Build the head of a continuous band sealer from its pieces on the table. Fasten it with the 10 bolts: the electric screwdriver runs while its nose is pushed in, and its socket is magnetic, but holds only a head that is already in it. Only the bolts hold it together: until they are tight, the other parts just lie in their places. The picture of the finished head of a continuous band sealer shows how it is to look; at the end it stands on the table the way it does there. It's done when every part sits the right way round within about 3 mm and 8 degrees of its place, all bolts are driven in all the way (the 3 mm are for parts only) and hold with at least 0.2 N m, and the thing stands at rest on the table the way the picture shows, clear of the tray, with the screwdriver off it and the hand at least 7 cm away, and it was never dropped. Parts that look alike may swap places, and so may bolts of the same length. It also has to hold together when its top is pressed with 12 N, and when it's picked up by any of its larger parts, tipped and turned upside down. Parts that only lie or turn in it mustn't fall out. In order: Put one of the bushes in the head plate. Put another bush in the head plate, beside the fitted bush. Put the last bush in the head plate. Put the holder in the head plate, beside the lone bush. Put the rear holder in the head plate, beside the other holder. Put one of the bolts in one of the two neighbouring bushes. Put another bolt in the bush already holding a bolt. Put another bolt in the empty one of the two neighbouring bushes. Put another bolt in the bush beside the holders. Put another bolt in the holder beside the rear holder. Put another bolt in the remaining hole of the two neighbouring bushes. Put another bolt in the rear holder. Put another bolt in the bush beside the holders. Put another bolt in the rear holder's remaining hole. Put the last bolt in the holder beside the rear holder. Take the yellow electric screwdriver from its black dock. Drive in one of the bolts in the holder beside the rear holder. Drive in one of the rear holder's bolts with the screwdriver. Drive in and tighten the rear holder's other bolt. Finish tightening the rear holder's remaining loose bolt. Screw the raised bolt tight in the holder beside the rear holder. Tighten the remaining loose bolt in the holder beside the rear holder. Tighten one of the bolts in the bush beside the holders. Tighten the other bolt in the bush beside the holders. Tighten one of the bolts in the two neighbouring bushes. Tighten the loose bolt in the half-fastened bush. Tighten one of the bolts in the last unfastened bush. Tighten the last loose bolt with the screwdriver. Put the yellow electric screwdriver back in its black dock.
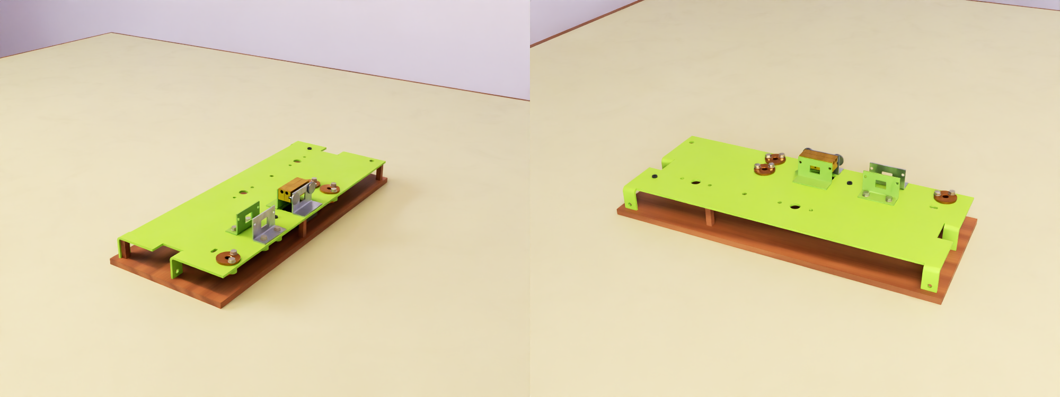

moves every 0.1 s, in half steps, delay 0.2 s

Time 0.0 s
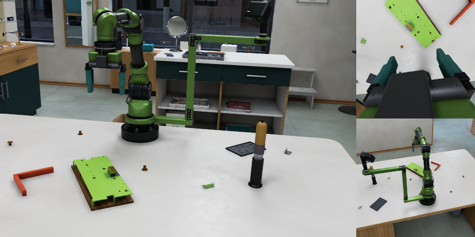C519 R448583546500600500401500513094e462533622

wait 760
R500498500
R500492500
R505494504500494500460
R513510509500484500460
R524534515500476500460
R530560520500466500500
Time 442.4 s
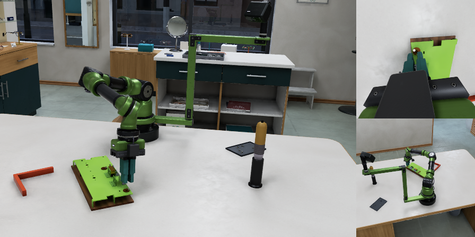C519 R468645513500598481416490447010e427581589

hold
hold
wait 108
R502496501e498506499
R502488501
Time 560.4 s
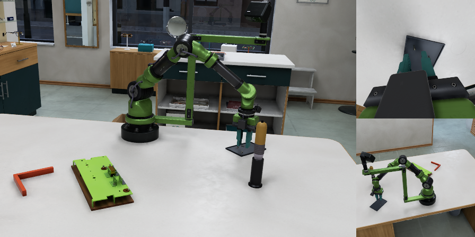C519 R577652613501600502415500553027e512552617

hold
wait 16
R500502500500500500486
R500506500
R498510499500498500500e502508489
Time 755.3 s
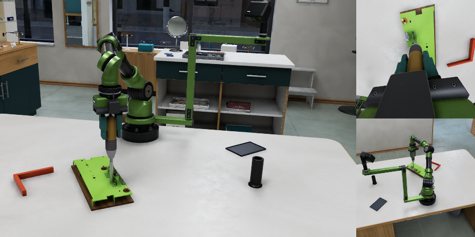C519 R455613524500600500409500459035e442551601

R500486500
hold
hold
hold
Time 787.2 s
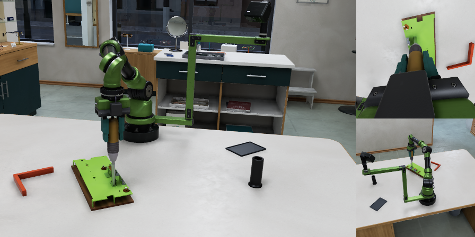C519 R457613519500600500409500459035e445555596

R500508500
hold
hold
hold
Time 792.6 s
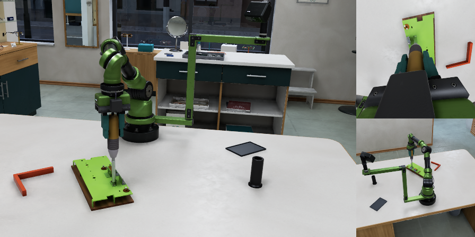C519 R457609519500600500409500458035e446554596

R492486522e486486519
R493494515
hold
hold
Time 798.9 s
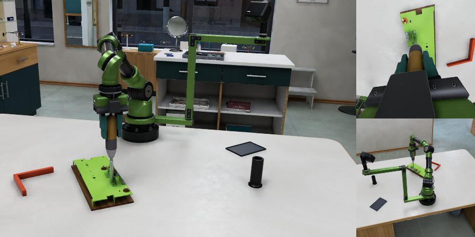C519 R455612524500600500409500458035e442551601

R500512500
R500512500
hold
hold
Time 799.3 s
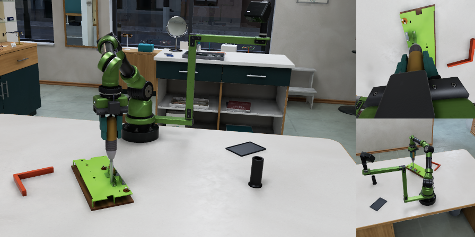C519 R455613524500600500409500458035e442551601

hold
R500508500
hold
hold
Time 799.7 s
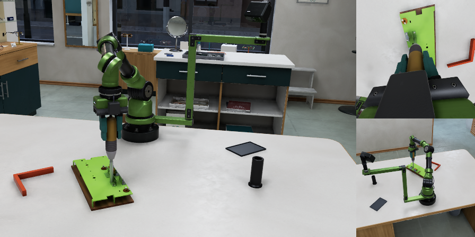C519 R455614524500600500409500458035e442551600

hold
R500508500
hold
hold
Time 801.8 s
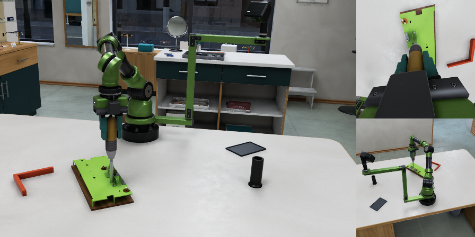C519 R455613524500600500409500458035e442551601

R500488500
hold
hold
hold
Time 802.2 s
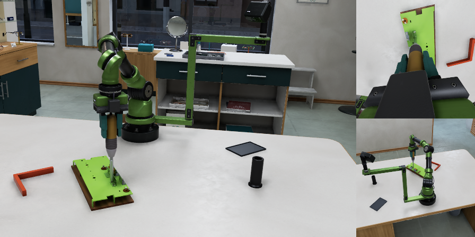C519 R455612524500600500409500458035e443551601

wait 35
R500492500
R500484500
R502474501
R504468501
R515466505
R528474511
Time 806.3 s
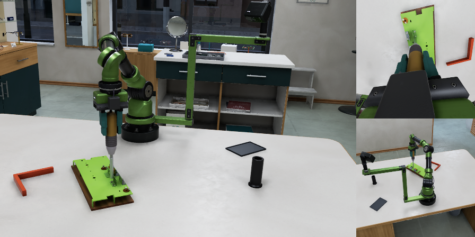C519 R455609524500600500409500458035e443550601

R535484512
R531492510
R520496507
hold
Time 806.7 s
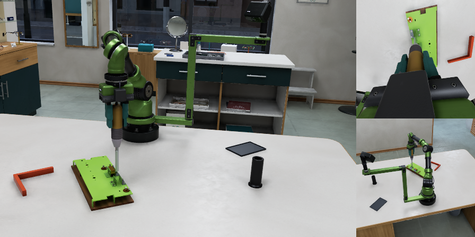C519 R460604526500600500409500458035e446548602

R502498501
hold
hold
hold
hold
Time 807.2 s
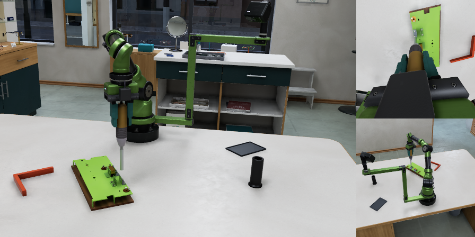C519 R463603527500600500409500458035e447547603

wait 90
R503500503
R508504507
R511510512
R512516510
R511520509e490502502
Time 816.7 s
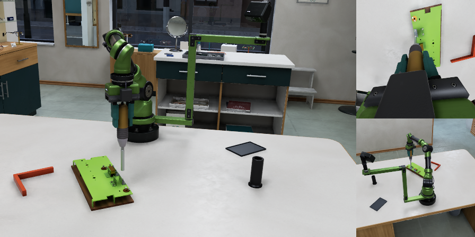C519 R464604527500600500409500458035e447547603

R506522505
R502524501
R500522500
R498518499
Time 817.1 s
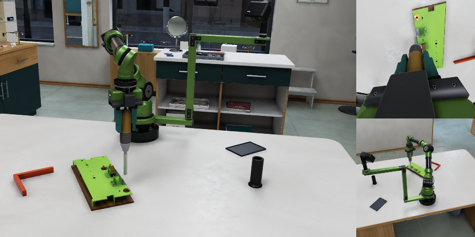C519 R465609529500600500409500458035e445547604

R498508499
R496502499
hold
hold
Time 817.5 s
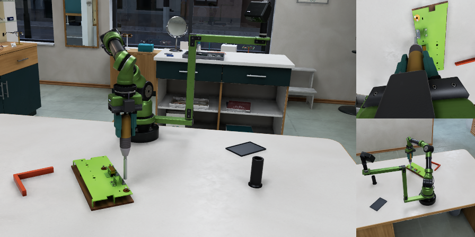C519 R465613529500600500409500458035e445548604

hold
hold
hold
hold
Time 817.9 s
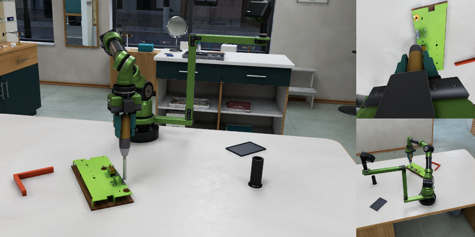C519 R465613529500600500409500458035e444548604

hold
hold
R500498497
hold
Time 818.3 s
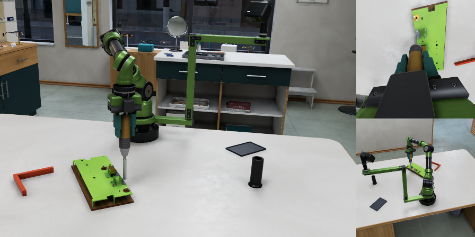C519 R465613529500600500409500458035e444548604

R498498499
R498496499
hold
hold
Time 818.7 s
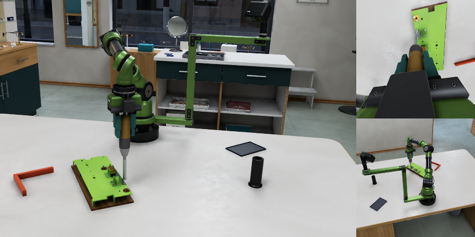C519 R465613528500600500409500458035e444548603

R500496500
R502494501
R500490500
R498490499
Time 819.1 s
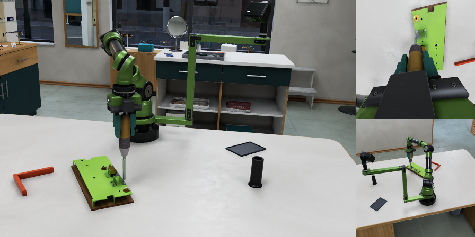C519 R465612528500600500409500458035e444548603

R495492496
R491498495
R490500497
R491500498
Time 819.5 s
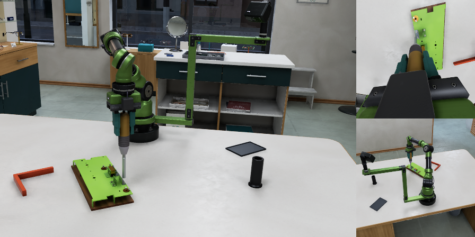C519 R464611528500600500409500458035e445548603

hold
R498498499
hold
hold
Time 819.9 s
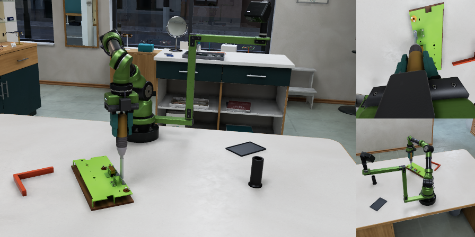C519 R463611527500600500409500458035e444548603

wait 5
R500502500
hold
hold
R500504500
R500512500
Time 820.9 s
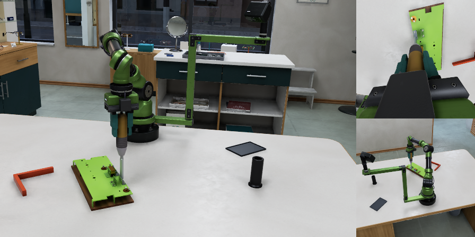C519 R463612527500600500409500458035e444548603

R500514500
R500512500
hold
R500510500
hold
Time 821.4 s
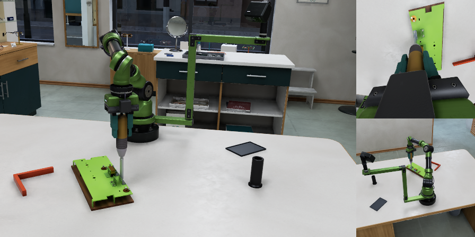C519 R463613527500600500409500459035e444549602

hold
hold
hold
hold
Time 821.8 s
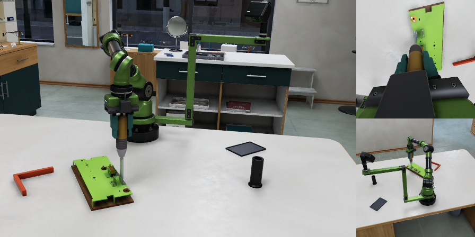C519 R463613527500600500409500459035e444549603

hold
hold
hold
hold
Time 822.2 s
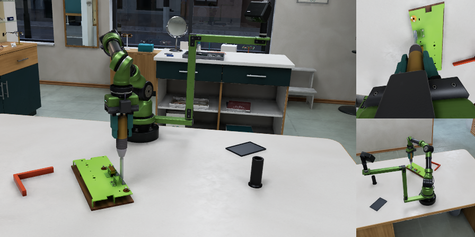C519 R463613527500600500409500459035e444549603

hold
hold
hold
hold
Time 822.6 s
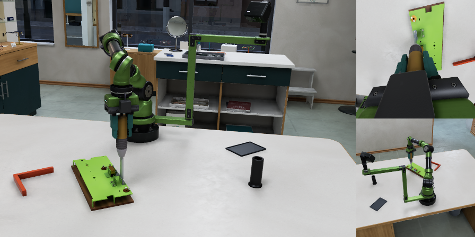C519 R463613527500600500409500459035e444549603

R500504500
R500494500
R500492503
R500494503
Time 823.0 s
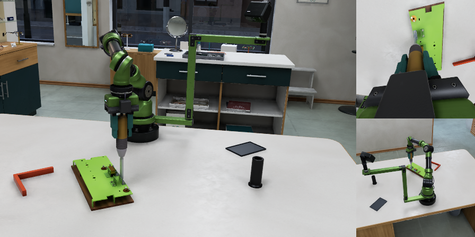C519 R463613527500600500409500459035e444549603

hold
hold
hold
hold
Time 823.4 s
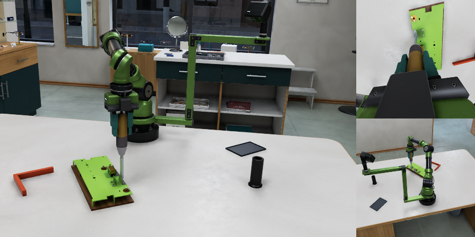C519 R463612528500600500409500458035e444548603

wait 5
R500500500
hold
R500500497
hold
R500498497
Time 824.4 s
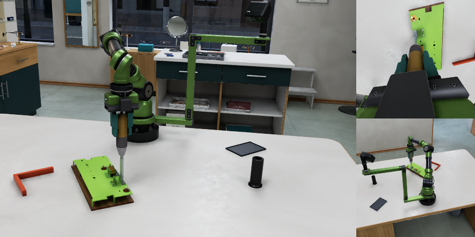C519 R463612528500600500409500458035e444548603

hold
hold
R500502500
R500510500
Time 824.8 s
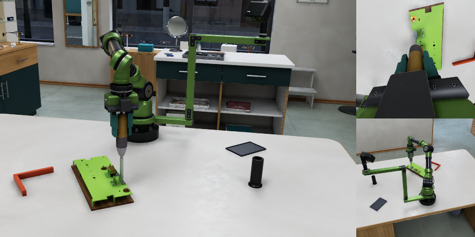C519 R462612527500600500409500458035e444548603

R500514500
hold
R498510499
hold
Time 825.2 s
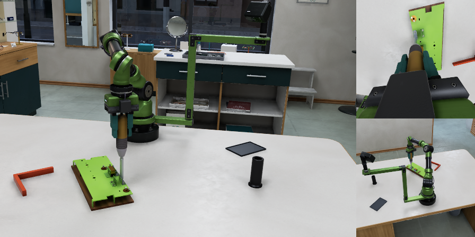C519 R463613527500600500409500458035e444549603

R498510499
hold
hold
hold
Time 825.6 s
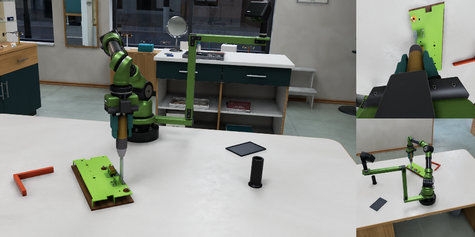C519 R462613527500600500409500458035e444549602

hold
hold
hold
hold
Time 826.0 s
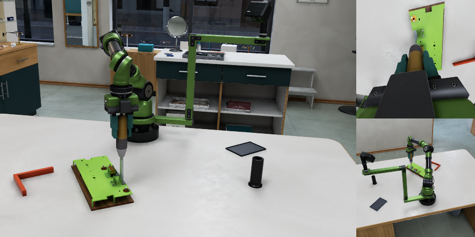C519 R462613527500600500409500458035e444549602

hold
hold
hold
hold
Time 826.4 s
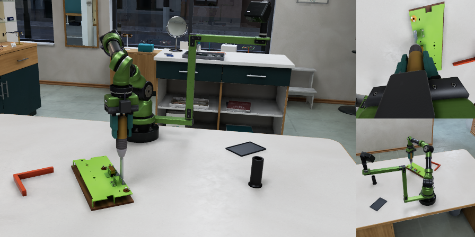C519 R462613527500600500409500458035e444549602

hold
R500502500
R499494502
R500492503
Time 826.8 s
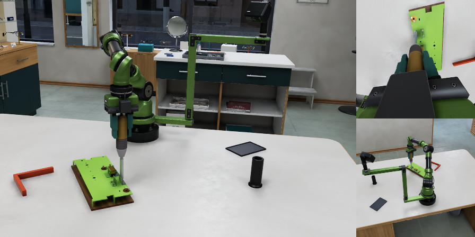C519 R462613527500600500409500458035e444549602

R500494503
hold
hold
hold
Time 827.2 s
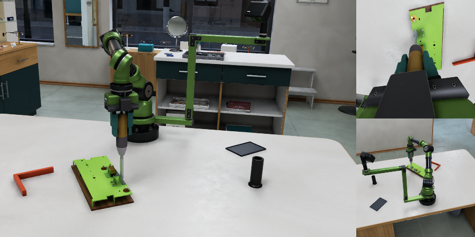C519 R463612528500600500409500458035e445548603

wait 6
R498500499
hold
R498500499
R500498497
hold
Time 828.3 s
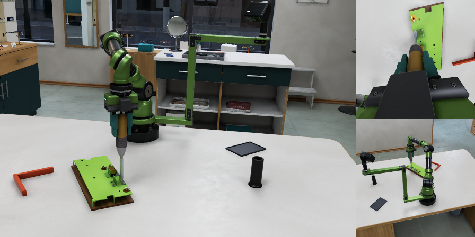C519 R462612528500600500409500458035e444548603

R501498498
hold
R500502500
R500510500
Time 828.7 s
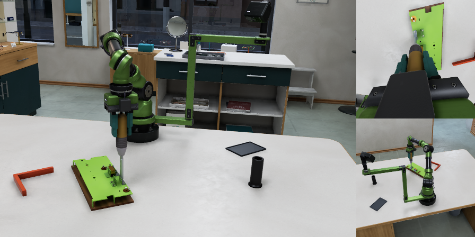C519 R462612527500600500409500458035e445548603

R500512500
R501512498
hold
R498510499
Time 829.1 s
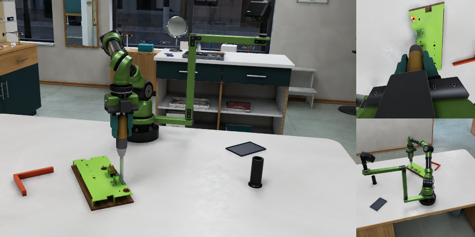C519 R462612527500600500409500458035e445549603

R498510499
hold
hold
hold
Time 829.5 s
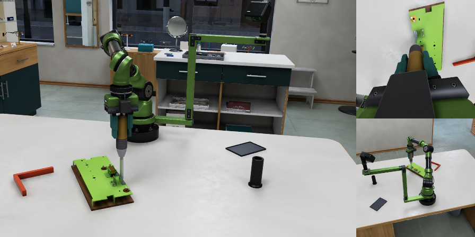C519 R462613527500600501409500458035e445549602

hold
hold
hold
hold
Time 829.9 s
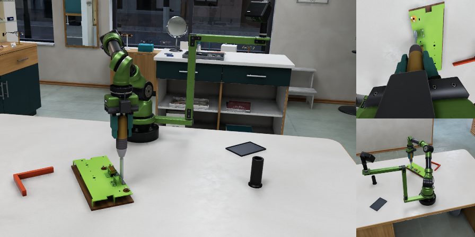C519 R463613527500600501409500458035e445549602

hold
hold
hold
hold
